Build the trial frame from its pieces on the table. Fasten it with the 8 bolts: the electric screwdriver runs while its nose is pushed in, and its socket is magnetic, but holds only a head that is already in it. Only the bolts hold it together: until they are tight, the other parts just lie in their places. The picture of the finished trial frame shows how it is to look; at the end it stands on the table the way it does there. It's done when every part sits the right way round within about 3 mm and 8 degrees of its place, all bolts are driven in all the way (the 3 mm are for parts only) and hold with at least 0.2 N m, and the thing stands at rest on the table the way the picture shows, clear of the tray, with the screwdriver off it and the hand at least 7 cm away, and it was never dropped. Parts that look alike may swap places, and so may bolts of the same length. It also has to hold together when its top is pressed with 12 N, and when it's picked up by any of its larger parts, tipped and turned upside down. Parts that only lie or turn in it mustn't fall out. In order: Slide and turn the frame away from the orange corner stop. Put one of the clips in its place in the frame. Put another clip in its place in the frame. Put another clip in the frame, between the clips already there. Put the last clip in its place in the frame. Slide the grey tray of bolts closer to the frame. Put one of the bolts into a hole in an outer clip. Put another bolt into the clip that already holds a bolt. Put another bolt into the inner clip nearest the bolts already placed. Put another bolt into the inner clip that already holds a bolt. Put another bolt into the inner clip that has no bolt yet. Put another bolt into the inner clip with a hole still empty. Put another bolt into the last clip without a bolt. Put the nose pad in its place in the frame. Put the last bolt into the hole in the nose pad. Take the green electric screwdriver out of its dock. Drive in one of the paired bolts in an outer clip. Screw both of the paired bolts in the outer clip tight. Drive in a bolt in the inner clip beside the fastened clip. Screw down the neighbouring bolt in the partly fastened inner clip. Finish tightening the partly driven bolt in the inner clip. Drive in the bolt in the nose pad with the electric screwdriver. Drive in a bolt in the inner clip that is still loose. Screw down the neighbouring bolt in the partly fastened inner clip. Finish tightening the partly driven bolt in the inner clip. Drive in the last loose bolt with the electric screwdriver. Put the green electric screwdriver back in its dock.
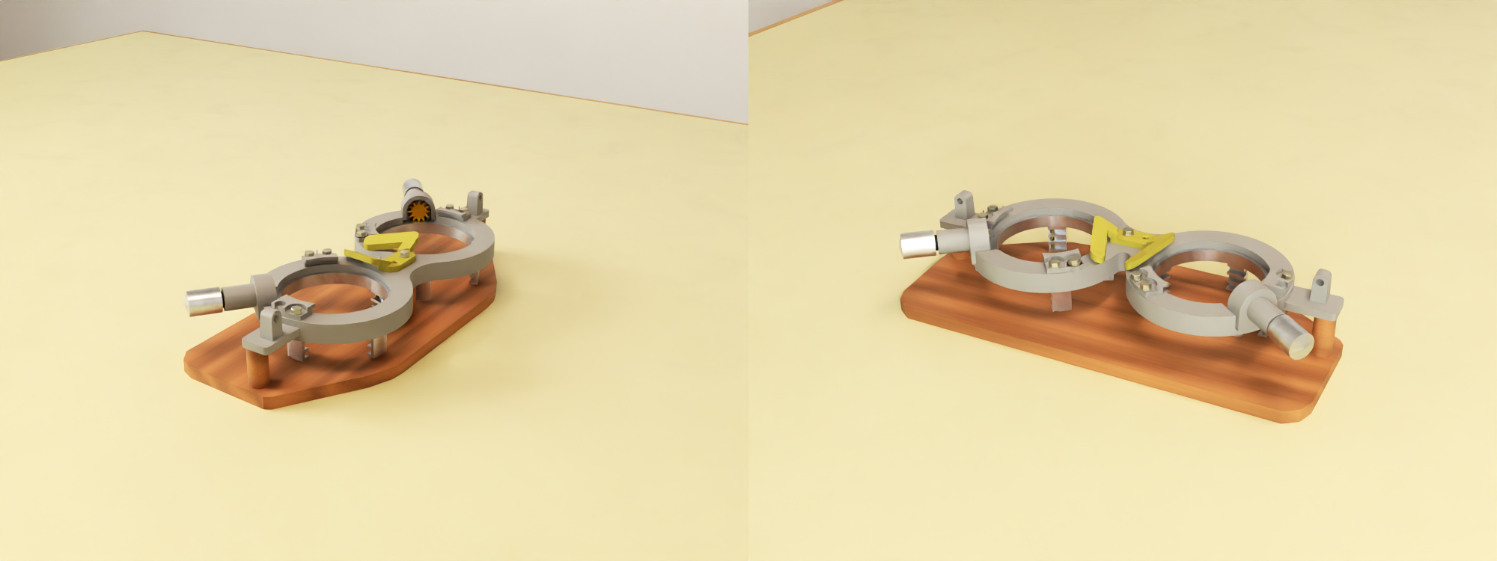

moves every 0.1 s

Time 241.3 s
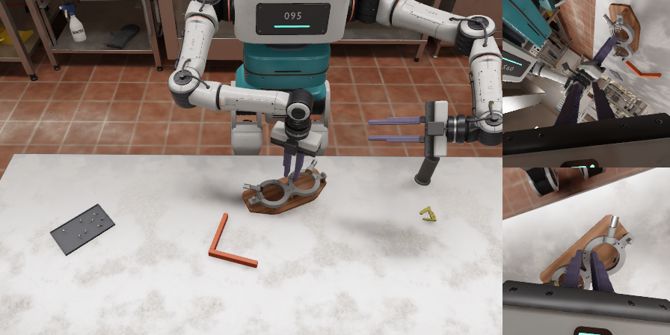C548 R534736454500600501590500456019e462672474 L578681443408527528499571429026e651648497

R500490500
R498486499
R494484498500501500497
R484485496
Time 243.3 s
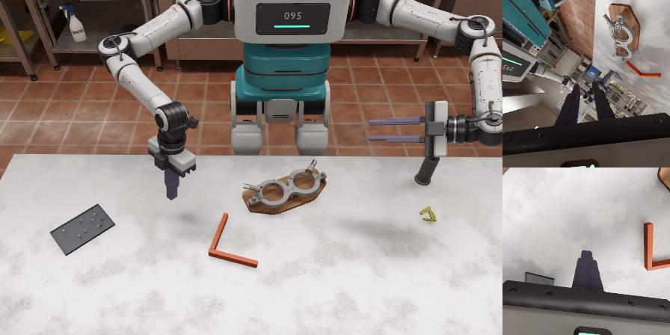C548 R447732430488599489575502434000e414663499 L578681443408527528499570429026e651648497

R450505487497504502500
R450506486497504502500
R450506485497504502500
R449507485497504502500
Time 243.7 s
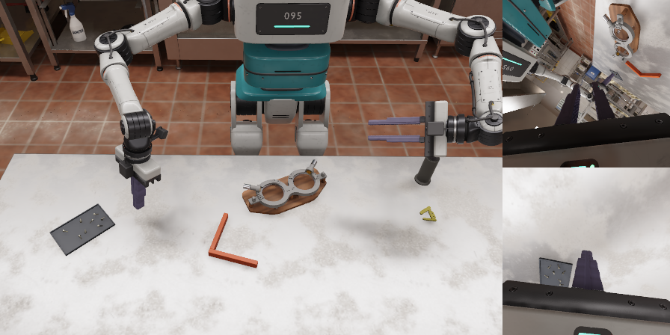C548 R425734424485598486571501430000e410663504 L578681443408527528499570429026e651648497

R451507486497504502500
R456505487497504502500
R464504489497503502500
R475503493498502502500
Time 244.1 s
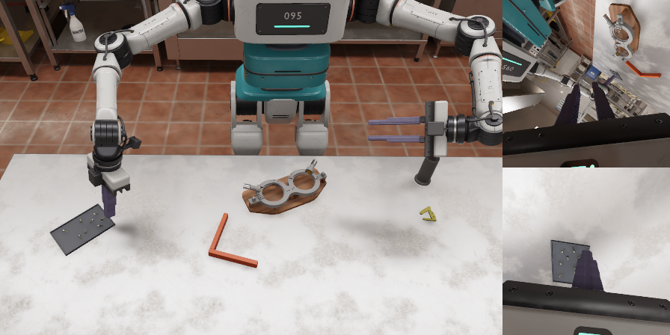C548 R407737419482597484567500426000e410663504 L578681443408527528499570429026e651648497

R485502496
R494501498499501501500
R499501499
hold
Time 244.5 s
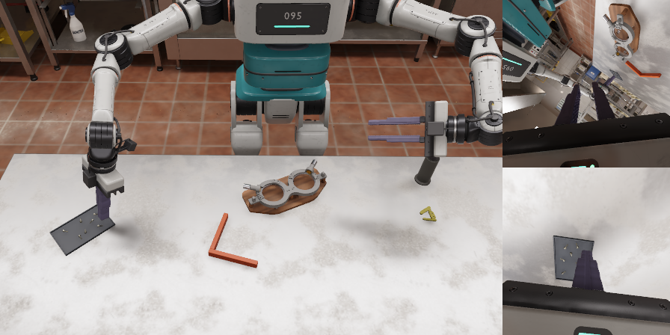C548 R404737418481597483567500425000e410664504 L578681443408527528499570429026e651648497

hold
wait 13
R500501500
R500503500
R499507500
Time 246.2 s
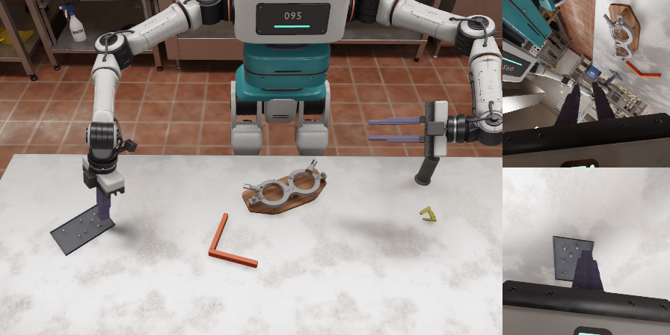C548 R404738418481597483567500425000e410664504 L578681443408527528499570429026e651648497

R499510500
R500512501
R500513501
R500512500
